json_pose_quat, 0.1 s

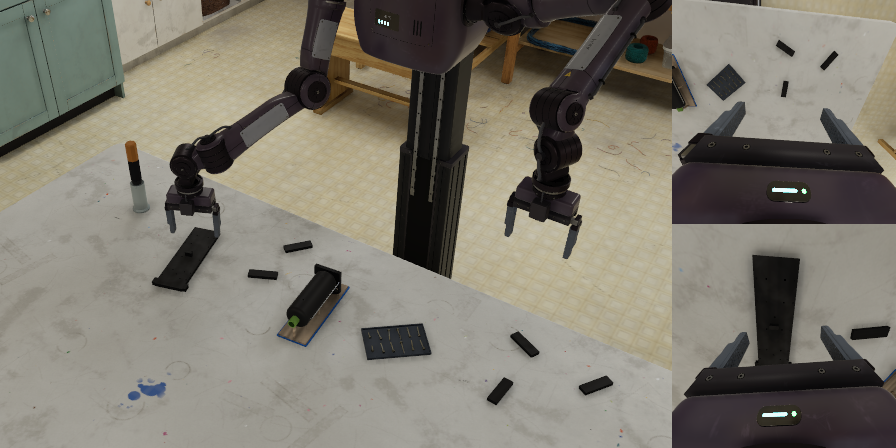R 486 -364 89, -1 0 -100, -43 90 0, 105. L 391 473 368, 0 0 -100, 0 100 0, 110. Base. Camera 1625 800 1332, -67 -43 -61, -55 83 1
{"right": {"position": [0.486, -0.364, 0.089], "rotation": [0.003, 0.221, -0.975, -0.002], "gripper": 0.105}, "left": {"position": [0.391, 0.473, 0.368], "rotation": [0.000, -0.001, -1.000, 0.002], "gripper": 0.110}, "base": [0.000, 0.000, 0.000]}

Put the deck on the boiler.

{"right": {"position": [0.493, -0.381, 0.079], "rotation": [0.000, 0.156, -0.988, 0.002], "gripper": 0.102}}
